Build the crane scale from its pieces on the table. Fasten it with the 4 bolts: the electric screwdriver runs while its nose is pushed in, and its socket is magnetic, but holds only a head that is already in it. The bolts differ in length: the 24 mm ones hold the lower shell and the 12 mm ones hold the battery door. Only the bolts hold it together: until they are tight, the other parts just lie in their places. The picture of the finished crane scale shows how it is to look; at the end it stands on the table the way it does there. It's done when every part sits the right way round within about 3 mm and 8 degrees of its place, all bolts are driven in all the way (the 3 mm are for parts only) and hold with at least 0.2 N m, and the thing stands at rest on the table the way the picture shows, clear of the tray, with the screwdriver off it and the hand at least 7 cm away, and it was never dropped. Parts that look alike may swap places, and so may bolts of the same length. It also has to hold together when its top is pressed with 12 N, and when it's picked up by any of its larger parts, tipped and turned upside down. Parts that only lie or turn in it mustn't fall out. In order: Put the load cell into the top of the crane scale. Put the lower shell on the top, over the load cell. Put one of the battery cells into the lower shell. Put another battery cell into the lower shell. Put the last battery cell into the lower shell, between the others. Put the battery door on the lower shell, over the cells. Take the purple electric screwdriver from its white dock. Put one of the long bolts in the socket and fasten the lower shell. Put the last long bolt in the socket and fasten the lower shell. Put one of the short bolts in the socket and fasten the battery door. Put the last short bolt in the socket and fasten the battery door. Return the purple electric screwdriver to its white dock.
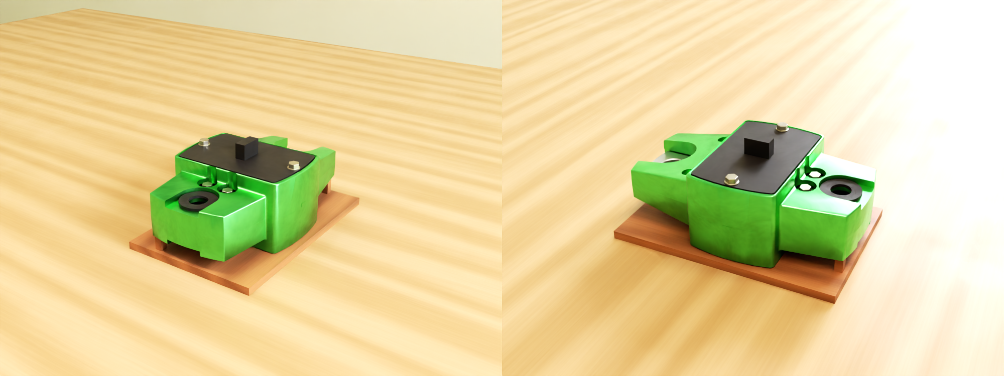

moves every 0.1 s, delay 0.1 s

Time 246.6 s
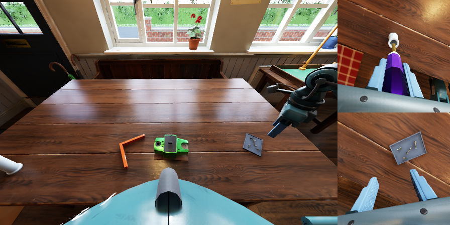C543 R601587320500600500572500570060e632537252 L328561299501600501598499518028e364536241 E500543

R510517515500515501500 L517491504
R514525521500520500500 L517491505
R511519516500516499500
R504508507
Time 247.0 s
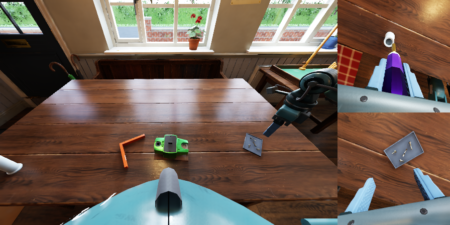C543 R604592325499600500583501556073e632538255 L332559301501600501598499518028e364536241 E500543

R500501501
R500500500
hold
hold
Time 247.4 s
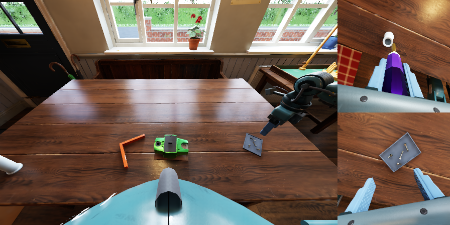C543 R605595327500600500587500550073e631538257 L333559301501600501598499518028e364536241 E500543

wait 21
L500500501
hold
hold
hold
